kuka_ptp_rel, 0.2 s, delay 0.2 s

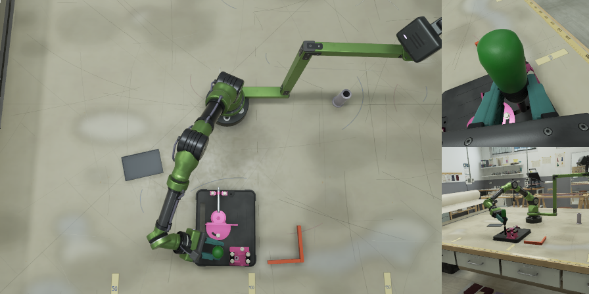R joints 24 50 2 69 26 96 33, 542 -38 149, 21 80 -56, 97 -26 0, 36. Camera 417 -34 1364, -18 1 -98, 0 100 1

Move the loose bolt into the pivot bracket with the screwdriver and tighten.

PTP_REL {A1 0.02, A2 0.11, A3 0.01, A4 0.00, A5 0.03, A6 -0.07, A7 -0.07}
GRIP(20.3)
